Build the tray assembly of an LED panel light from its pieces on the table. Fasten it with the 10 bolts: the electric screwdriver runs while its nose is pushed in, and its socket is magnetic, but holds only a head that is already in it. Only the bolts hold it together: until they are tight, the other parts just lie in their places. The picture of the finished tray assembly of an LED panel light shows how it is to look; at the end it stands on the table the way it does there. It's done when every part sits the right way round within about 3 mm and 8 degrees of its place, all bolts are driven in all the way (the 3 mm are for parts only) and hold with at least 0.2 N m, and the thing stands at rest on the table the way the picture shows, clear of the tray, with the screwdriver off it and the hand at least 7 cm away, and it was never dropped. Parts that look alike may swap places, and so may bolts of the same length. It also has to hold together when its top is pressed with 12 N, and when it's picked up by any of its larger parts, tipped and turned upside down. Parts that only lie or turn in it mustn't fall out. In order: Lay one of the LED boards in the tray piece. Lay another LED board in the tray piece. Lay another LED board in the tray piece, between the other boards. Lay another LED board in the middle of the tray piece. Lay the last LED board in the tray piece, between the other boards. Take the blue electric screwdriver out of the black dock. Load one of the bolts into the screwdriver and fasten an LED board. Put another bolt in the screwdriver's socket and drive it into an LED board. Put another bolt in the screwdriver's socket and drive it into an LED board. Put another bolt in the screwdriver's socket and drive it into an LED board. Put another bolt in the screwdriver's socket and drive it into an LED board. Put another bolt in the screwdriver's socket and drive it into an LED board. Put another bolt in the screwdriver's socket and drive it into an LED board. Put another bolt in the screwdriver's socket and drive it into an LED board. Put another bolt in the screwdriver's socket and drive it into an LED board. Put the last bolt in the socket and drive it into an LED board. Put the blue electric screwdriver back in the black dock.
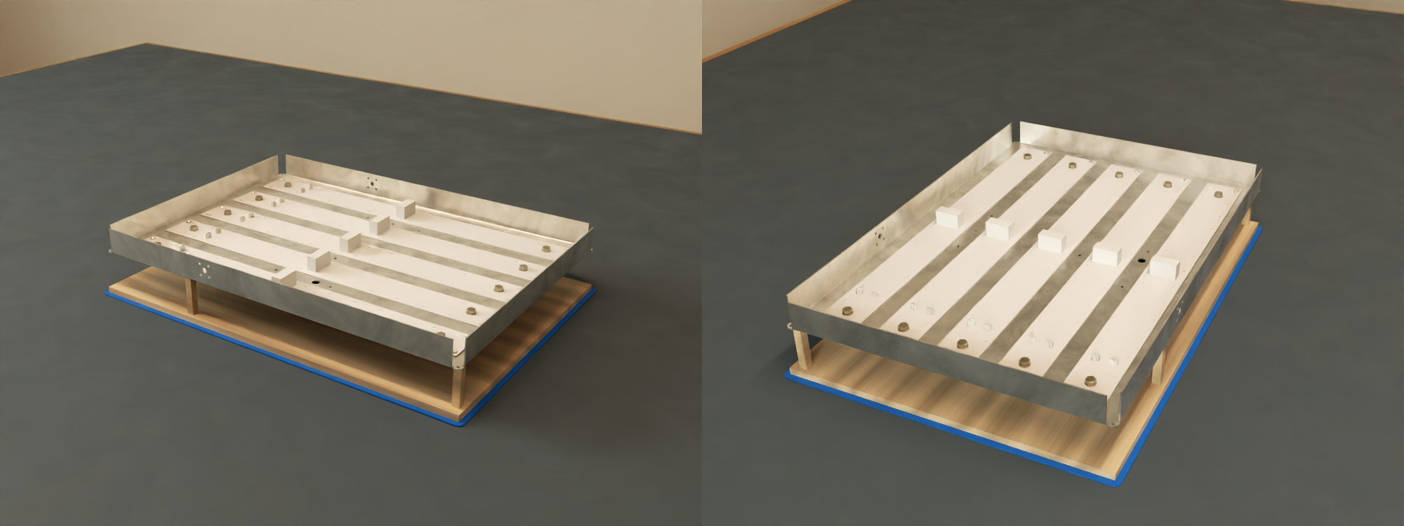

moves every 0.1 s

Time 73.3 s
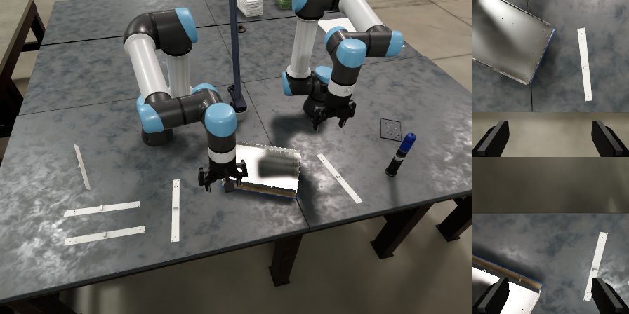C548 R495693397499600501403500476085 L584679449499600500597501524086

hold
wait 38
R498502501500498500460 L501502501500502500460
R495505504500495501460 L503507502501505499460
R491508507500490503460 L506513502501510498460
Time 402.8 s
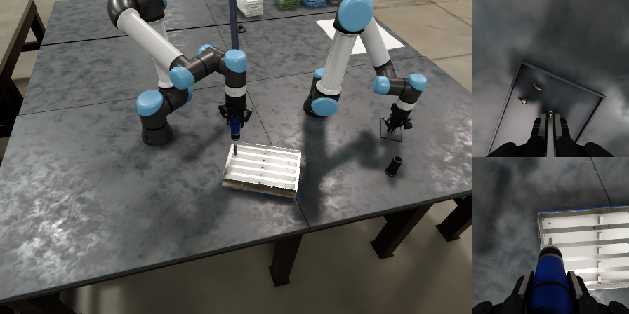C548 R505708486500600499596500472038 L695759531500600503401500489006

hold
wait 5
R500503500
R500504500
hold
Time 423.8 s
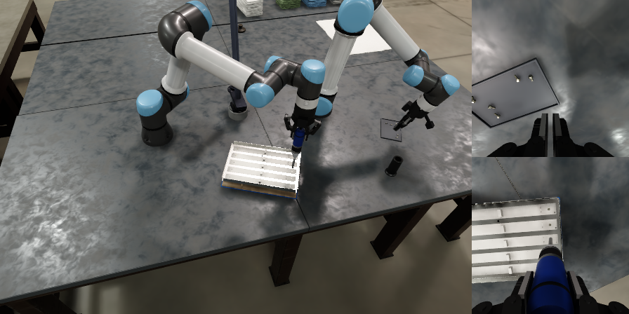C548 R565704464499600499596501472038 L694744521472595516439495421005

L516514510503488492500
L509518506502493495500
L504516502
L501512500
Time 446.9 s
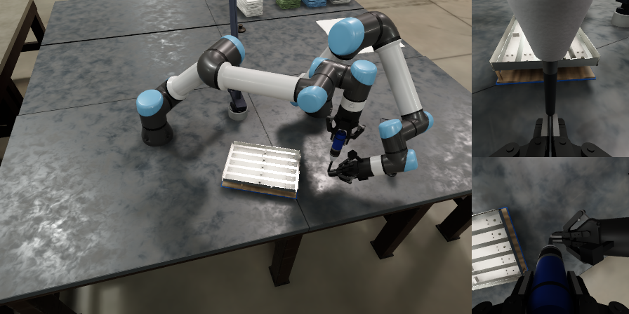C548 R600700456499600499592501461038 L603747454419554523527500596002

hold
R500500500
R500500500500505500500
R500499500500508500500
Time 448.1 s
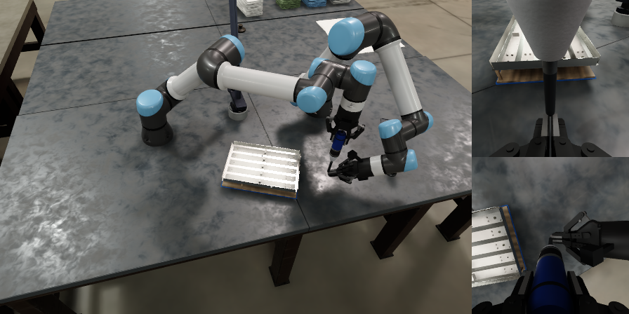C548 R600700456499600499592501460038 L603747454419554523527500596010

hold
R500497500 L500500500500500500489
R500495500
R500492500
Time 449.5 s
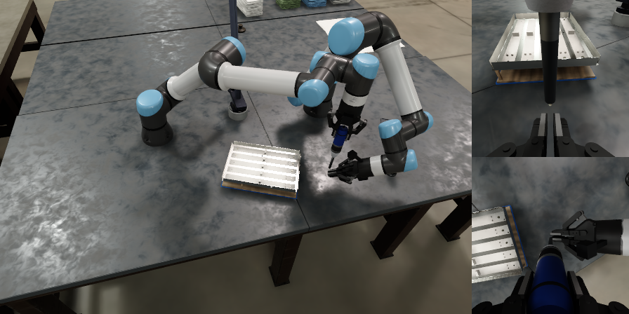C548 R600694456499600499592501460038 L603747454419554523527500596007

hold
hold
hold
hold
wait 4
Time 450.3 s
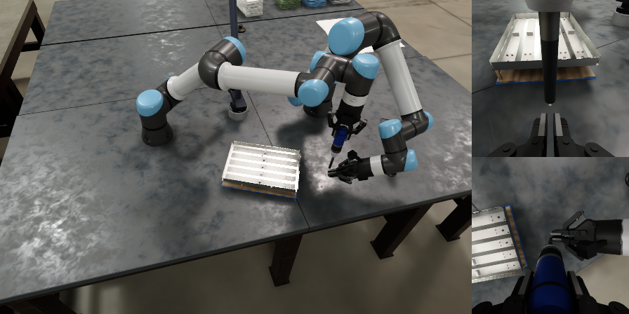C548 R600694456499600499592501460038 L603747454419554523527500596007

hold
hold
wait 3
R499498500 L501500500500500500506
R497494501 L507500498
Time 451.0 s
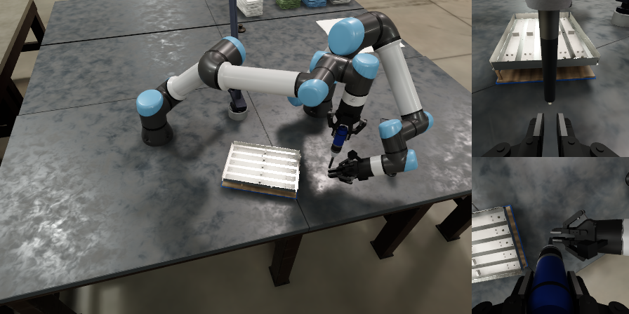C548 R600694456499600499592501460038 L603747454419554523527500596014

R492491501 L516500496500500500493
R484493503 L527500497499500499500
R475497505500499500500 L535499500498500497500
R465498508 L539499511496501494500
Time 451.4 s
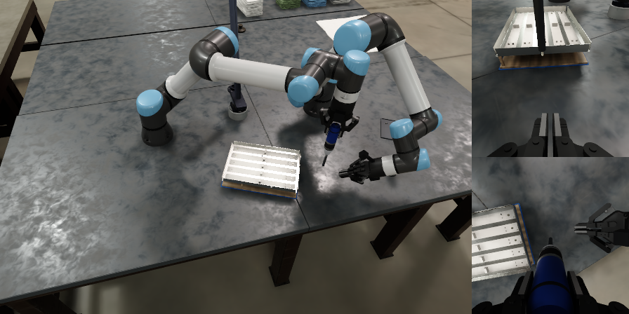C548 R591692457499600499592500461038 L617747454420557521527502596005

R457498509500498500500 L539500524494502490500
R452497511500498500500 L540499533492502487500
R450497512500498500500 L539498538491503486500
R449498512500498501500 L537498540491503485500
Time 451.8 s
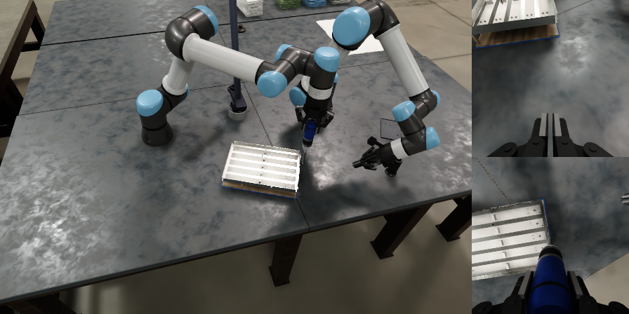C548 R570692462500600499593499464038 L634746468432572516531509595005

R450499510500498501500 L536498540491503484500
R451499510500498501500 L537498540491504484500
R451497510500498501500 L537498540492504484500
R450497511500498501500 L538498540493504484500
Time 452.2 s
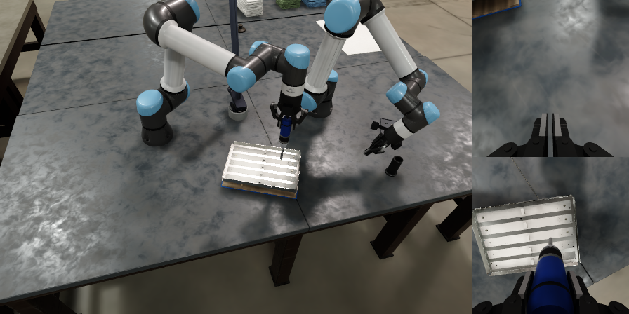C548 R549692467500600499594500467038 L650746486450587507538514592005

R448497513 L539498540492504484500
R449497513500498501500 L537498540493504484500
R450497512 L536498539493504483500
R451497510500498501500 L536499539493504483500
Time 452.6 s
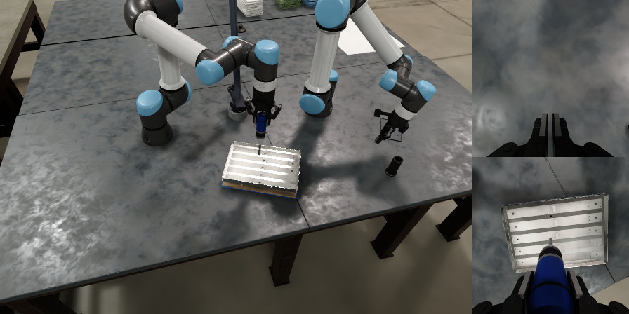C548 R529692472500600499595500469038 L665745500469595499545516588005

R452497509500498501500 L538498539494504483500
R457497508500498501500 L538497538494504484500
R461500508 L538497538494504483500
R469509507500499501500 L537499539495504483500
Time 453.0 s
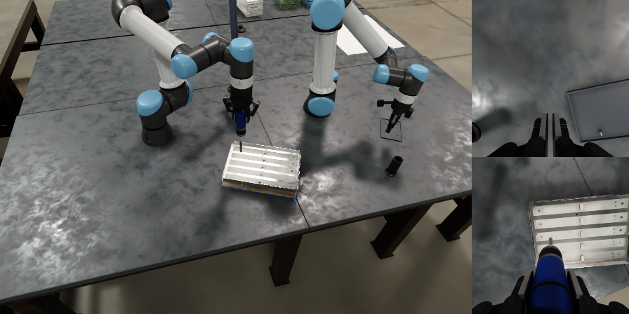C548 R510692476500600499596500471038 L682744517491599489553514584005

R478517505500499501500 L537499540495504483500
R489520503 L537499539495504483500
R496518502 L537499537495504483500
R499514501 L534500535496503485500
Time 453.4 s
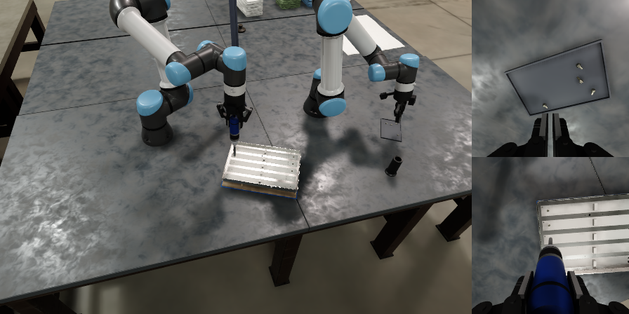C548 R504700478500600499596500472038 L698743534514597481560507579005

R500509500 L530501531497503487500
R500506500 L522508524498502489500
R500503500 L515516517498501492500
R500500499 L508517509
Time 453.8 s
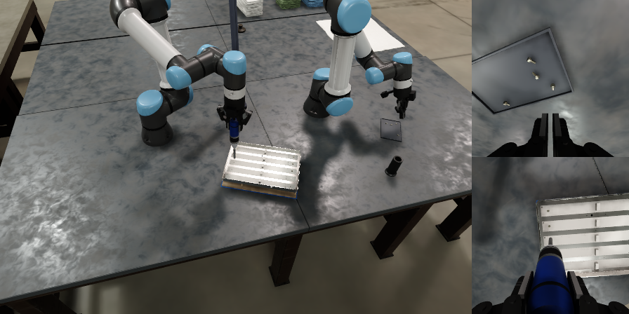C548 R503704478499600500596500472038 L709748545528593475563501577005

L502515503500500498500
R500499500 L500511500
L500507500
L500503500
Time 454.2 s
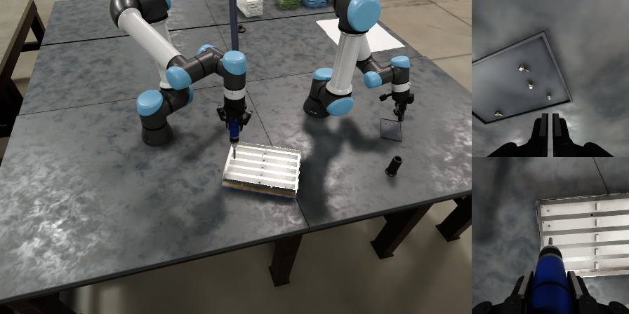C548 R503704478499600499596500472038 L709752545529593476564500577005

hold
hold
hold
hold
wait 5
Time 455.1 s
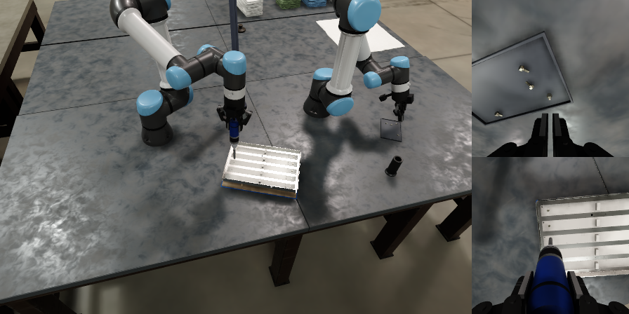C548 R503704478499600499596500472038 L709752545529593476564500577005

hold
hold
hold
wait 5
L500501500
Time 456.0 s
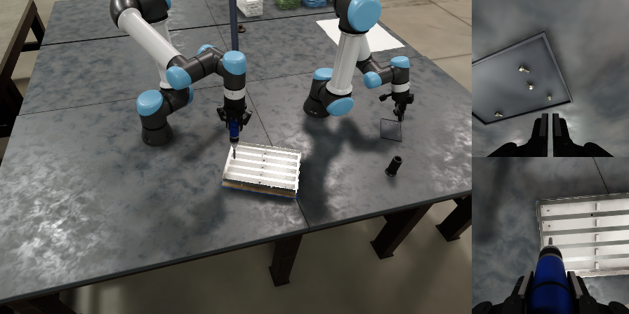C548 R503704478499600499596500472038 L709752545529592476564500577005

R500500498 L500505499
R498502495 L501511498
R498503495 L501514498
R499503496 L500512499
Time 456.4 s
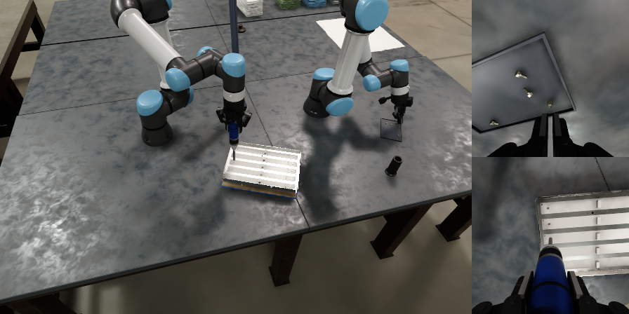C548 R503705476500600500596500472038 L709756545529593476564500577005

R499503498 L499509500
R499503499 L499506501
R500501500
hold
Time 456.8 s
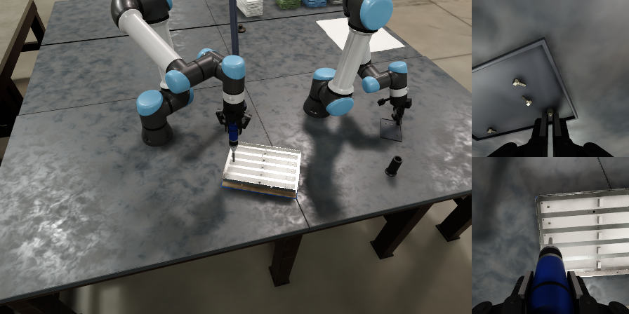C548 R503707476499600500596500472038 L709758545529593476564500577005

hold
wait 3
R500499500
hold
R500500500
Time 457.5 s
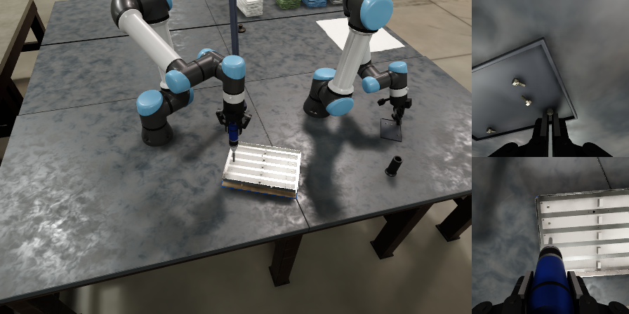C548 R503707476499600499596500472038 L709758545529592476564500577004

hold
R500500499
R499500499
R500500500
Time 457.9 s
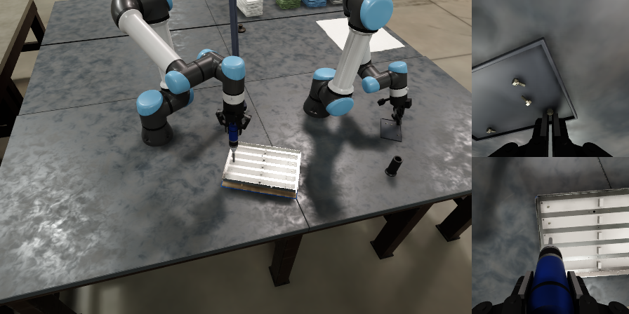C548 R503707476500600500596500472038 L709758545529592476564500577003

R501500501
R501501501
hold
R500502500
hold
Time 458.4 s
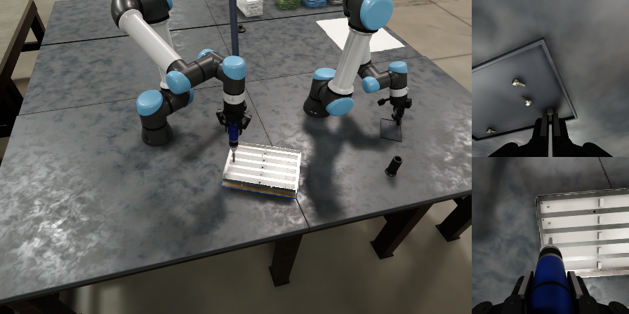C548 R503708476499600499596501472038 L709758545529592476564500577003

hold
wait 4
R500502500
R500504500
hold
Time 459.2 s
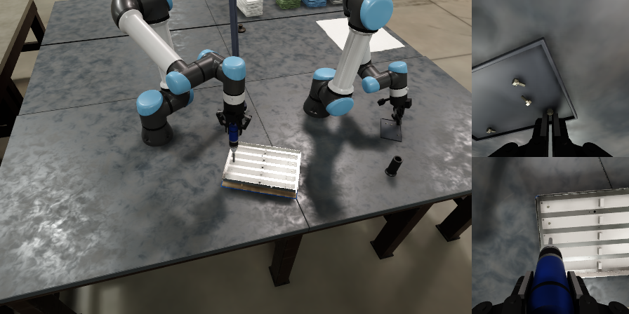C548 R503708476499600499596501472038 L709758545529592476564500577003

hold
hold
R500503501
hold
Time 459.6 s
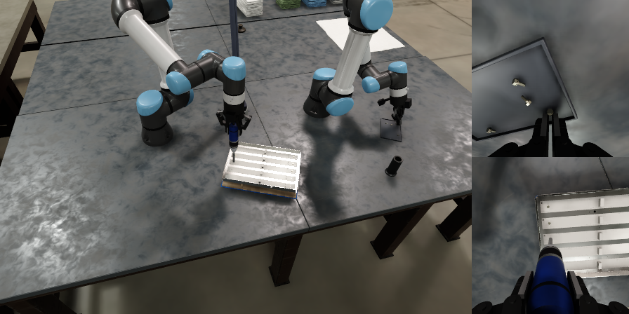C548 R503708476499600499596501472038 L709758545529592476564500577003

hold
hold
R500504500
hold
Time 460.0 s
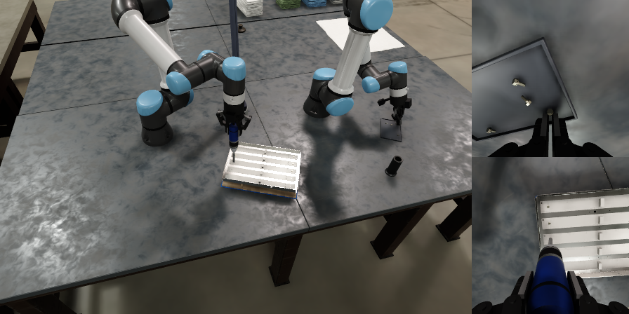C548 R503709476499600499596501472038 L709758545529592476564500577003

hold
hold
R500504500
hold
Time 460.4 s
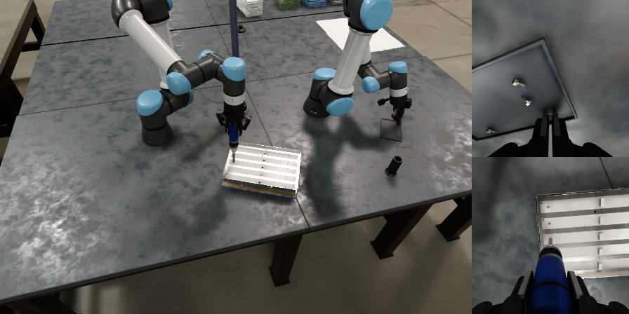C548 R503709476499600499596501472038 L709758545529592476564500577003

R500504500
hold
R500504500
hold
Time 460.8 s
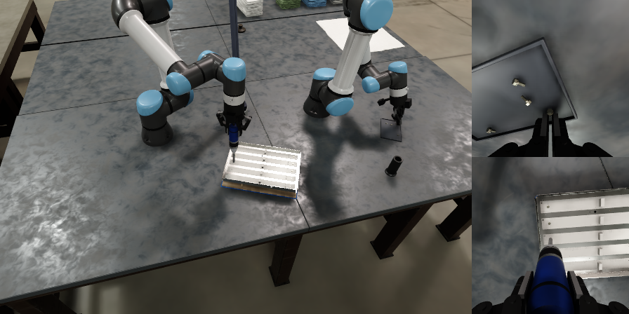C548 R503709476499600500596501472038 L709758545529592476564500577003

hold
R500505501
hold
hold
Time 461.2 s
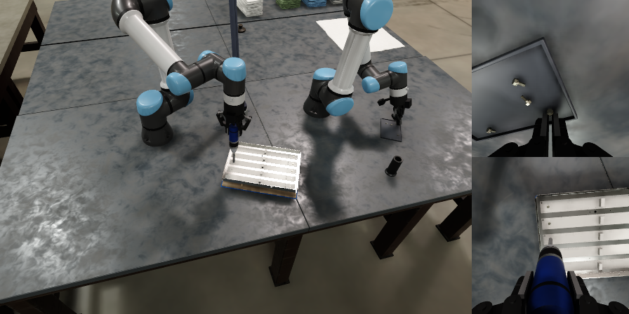C548 R503709476499600499596501472038 L709758545529592476564500577003

hold
hold
hold
hold
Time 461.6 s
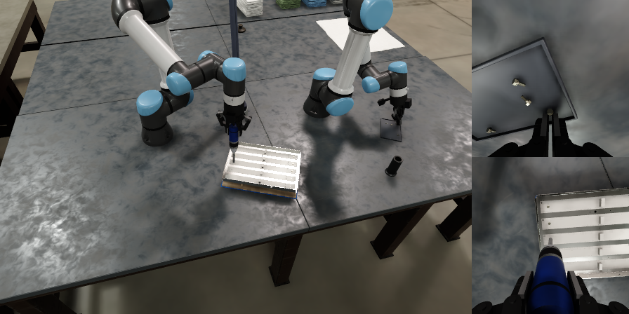C548 R503709476499600499596501472038 L709758545529592476564500577003

hold
hold
R500505500
hold
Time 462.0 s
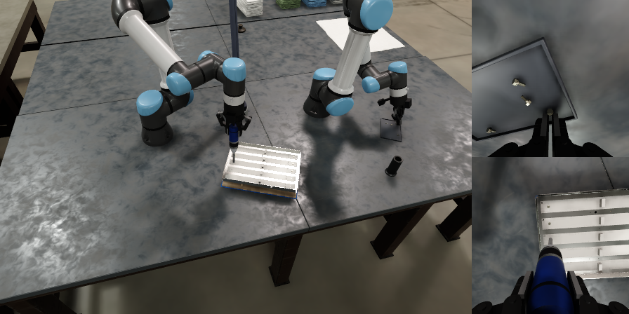C548 R503709476499600499596501473038 L709758545529592476564500577003

hold
hold
hold
hold
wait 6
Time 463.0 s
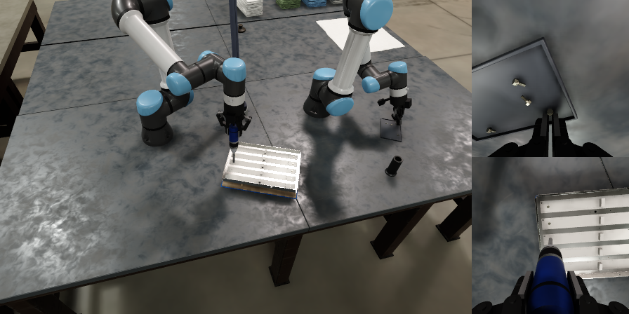C548 R503709476499600499596501472038 L709758545529592476564500577003

hold
hold
hold
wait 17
L500497500
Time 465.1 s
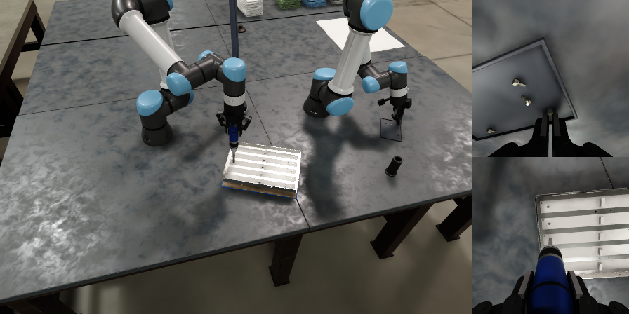C548 R503709476499600499596501472038 L709758545529592476564500577003

L500489500
L500483500500500500495
L500483500
L500488500
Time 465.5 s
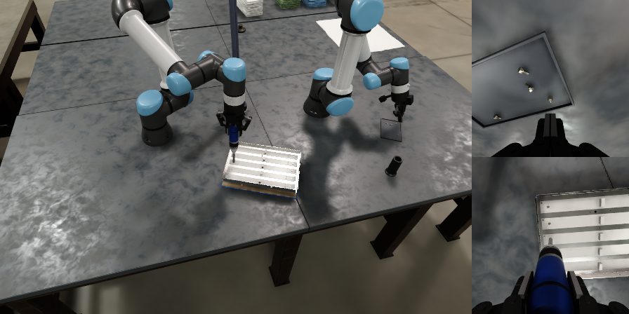C548 R503709476499600499596501472038 L709753545529592476563500577000

hold
L500499500
hold
hold
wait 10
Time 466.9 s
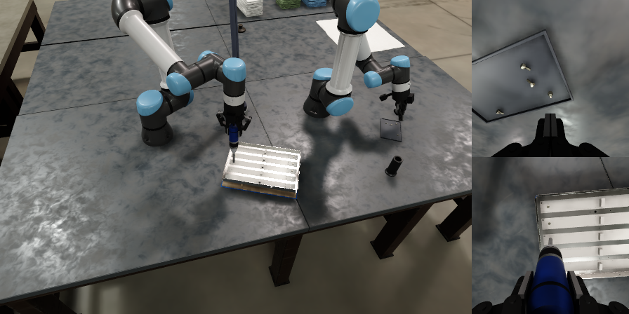C548 R503709476499600499596501472038 L709751545529593476564500577000

L500500500500500500514
L501502499500499500508
L502504499500498500500
hold
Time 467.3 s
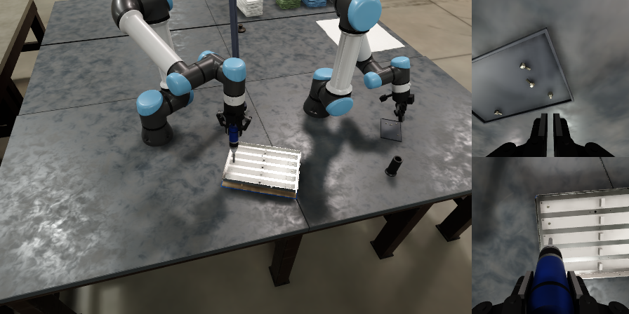C548 R503709476499600499596501472038 L709752545529593476562500578007

hold
L500500500
hold
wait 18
L500501500
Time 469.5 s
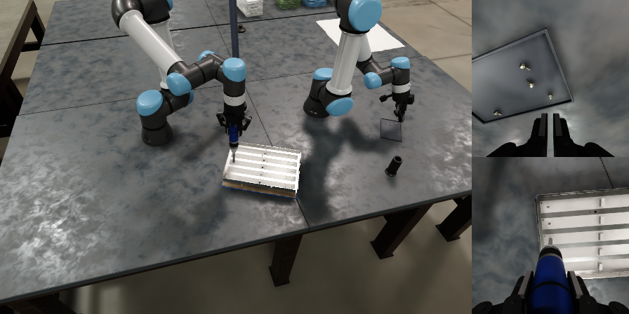C548 R503709476499600499596501472038 L709752545529593476562500578006

L500506500
L500512500
L500513500
L500511500
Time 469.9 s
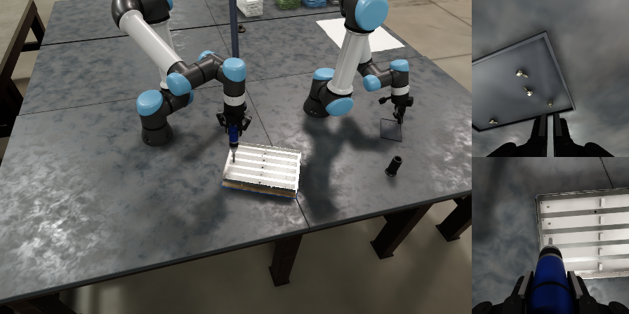C548 R503709476499600499596501472038 L709756545529593476562501578006

L499507501
L498505501
L499502501
hold
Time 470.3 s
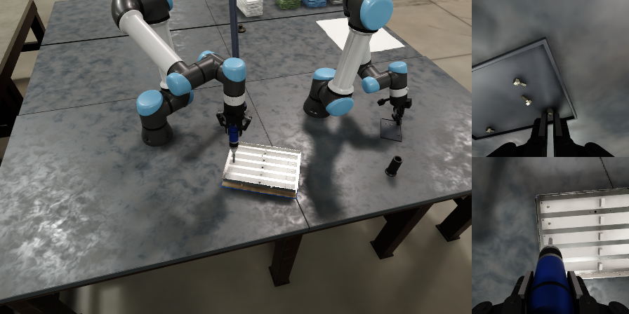C548 R503709476499600499596501472038 L709758545530592476562500578006

hold
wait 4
L500501500500499500495
hold
hold
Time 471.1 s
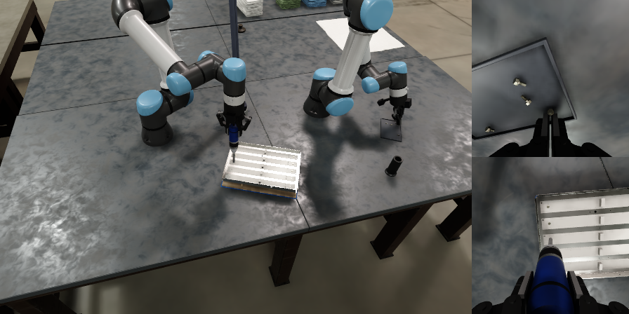C548 R503709476499600499596501472038 L709758545530592476561500579002

hold
L500498500
L500491500
L500484500
L500482500
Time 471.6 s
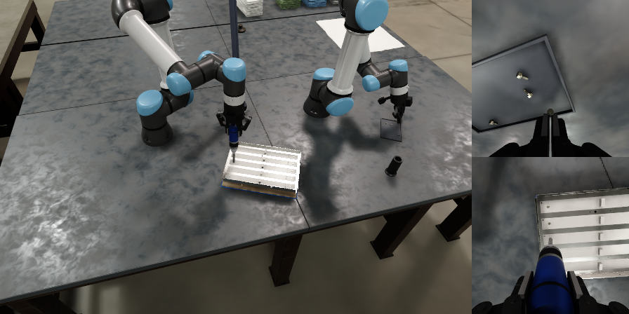C548 R503709476499600499596501472038 L709755545530592476561500579002

L500486500
L500493500
hold
hold
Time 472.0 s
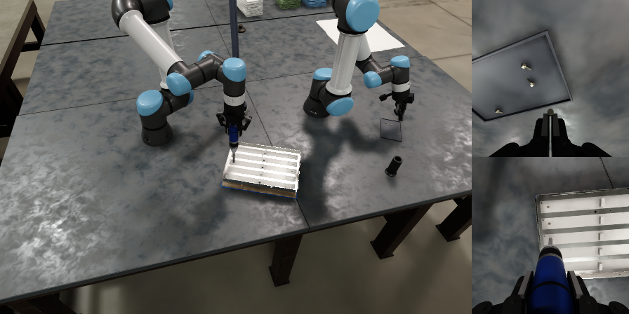C548 R503709476499600499596501472038 L709751545530592476562500579002

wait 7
R500503500
R499501501
R499499501
R500499501
R500501500
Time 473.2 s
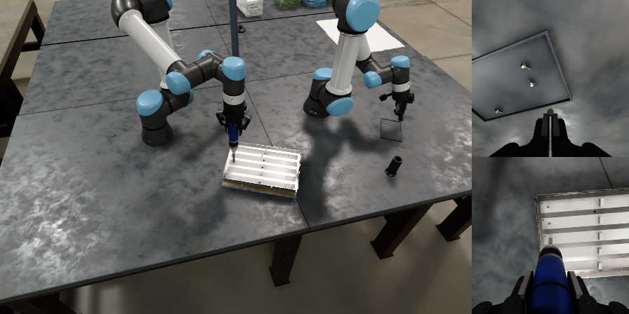C548 R503708476499600499596500472038 L709751545530592476562500579002

hold
hold
hold
R500502500
R500503500
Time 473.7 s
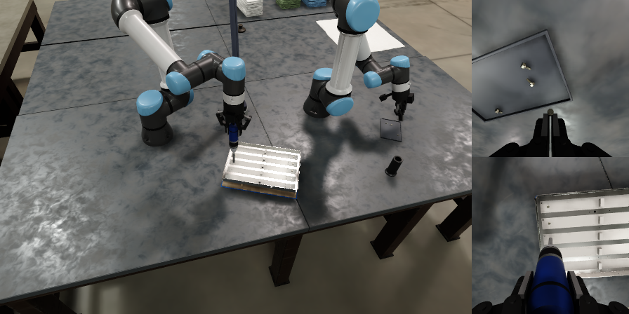C548 R503709476499600499596500472038 L709751545530592476562500579002

R500504501
hold
hold
R500503500
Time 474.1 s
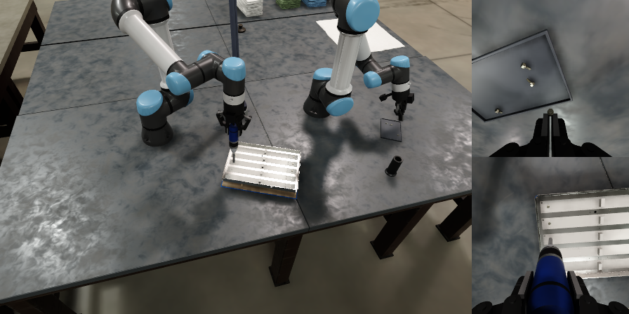C548 R503709476499600499596500473038 L709751545530592476562500579002

hold
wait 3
R500504501
hold
R500504500
